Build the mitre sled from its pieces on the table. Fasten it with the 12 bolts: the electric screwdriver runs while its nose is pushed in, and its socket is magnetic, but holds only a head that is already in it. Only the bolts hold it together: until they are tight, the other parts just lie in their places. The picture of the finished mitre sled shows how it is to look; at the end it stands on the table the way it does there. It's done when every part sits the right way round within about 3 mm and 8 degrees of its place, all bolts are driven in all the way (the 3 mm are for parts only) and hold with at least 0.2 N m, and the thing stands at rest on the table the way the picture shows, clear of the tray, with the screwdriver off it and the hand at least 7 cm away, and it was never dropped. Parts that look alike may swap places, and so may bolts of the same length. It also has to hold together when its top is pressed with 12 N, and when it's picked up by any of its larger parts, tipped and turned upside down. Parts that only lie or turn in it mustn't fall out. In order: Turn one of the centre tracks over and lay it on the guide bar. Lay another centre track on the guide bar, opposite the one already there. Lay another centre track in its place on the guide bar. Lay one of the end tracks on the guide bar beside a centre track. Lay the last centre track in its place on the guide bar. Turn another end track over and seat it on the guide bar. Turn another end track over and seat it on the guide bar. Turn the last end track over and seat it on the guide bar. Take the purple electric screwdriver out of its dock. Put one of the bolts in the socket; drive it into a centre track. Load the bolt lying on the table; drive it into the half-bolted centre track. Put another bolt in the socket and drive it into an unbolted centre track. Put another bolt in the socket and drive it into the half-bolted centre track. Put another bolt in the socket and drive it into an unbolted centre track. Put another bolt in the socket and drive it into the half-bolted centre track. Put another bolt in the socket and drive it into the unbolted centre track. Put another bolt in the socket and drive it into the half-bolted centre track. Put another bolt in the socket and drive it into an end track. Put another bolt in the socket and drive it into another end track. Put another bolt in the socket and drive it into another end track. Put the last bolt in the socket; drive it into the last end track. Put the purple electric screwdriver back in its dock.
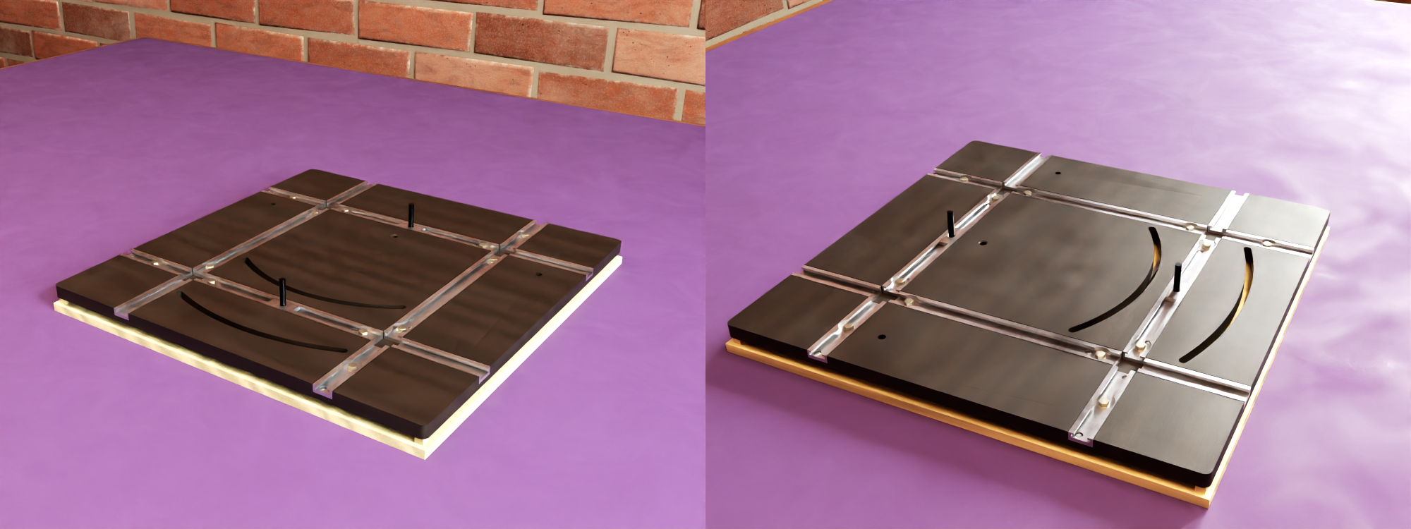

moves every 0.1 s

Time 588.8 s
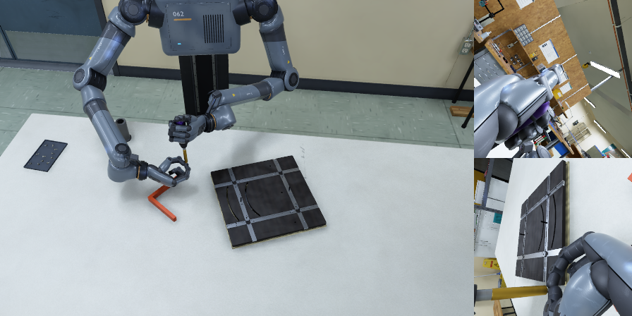C545 R461744481577493563555557439000t517540607i524551609m506544568r487541561e374704543 L446699482402478499496513599000t568405579i525452585m506460577r487459575e549725575

hold
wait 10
R500500501500503500500
R500500501500506500500
R499499501499510500500 L500499501
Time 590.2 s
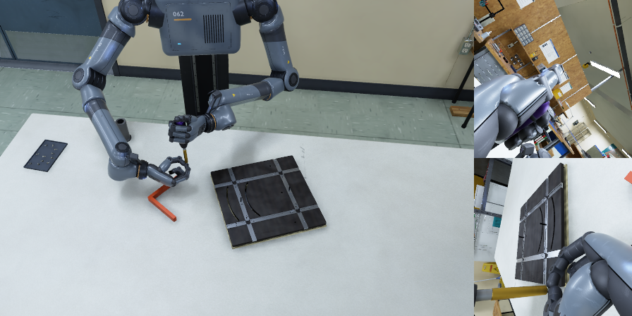C545 R461744481580493559552557436000t517540607i524551609m506544568r487541561e372704545 L446699482402478499496513599000t568405579i525452585m506460577r487459575e549725575

R499499502500514500500
R499500502500516500500
R499500502500516500500
R500500502500516500500
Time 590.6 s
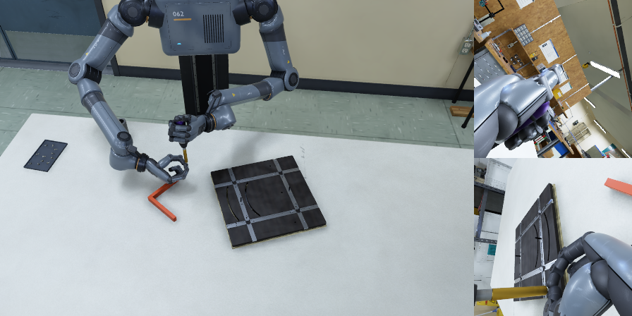C545 R461744481593493537534557425000t517540607i524551609m506544568r487541561e364704557 L446699483403478499496513599000t568405579i525452585m506460577r487459575e549725575

R500500502500517500500 L501500500
R500500503500517500500
R500500503500517500500e487491512
R500500502500516500500
